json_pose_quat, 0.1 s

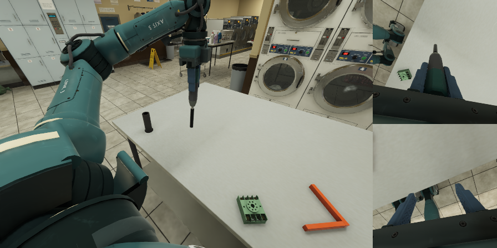R 350 -299 163, 0 0 -100, -19 -98 0, 78. L 438 357 337, 1 -2 -100, 94 33 0, 29. Base. Head 44 36. Camera 93 61 509, 58 56 -59, 69 -72 0
{"right": {"position": [0.350, -0.299, 0.163], "rotation": [0.001, -0.996, 0.093, -0.002], "gripper": 0.078}, "left": {"position": [0.438, 0.357, 0.337], "rotation": [0.009, 0.577, 0.817, -0.005], "gripper": 0.029}, "base": [0.000, 0.000, 0.000], "head": [0.765, 0.628]}

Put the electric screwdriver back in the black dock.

{"left": {"position": [0.434, 0.399, 0.342], "rotation": [0.009, 0.518, 0.855, -0.004], "gripper": 0.000}, "head": [0.764, 0.628]}
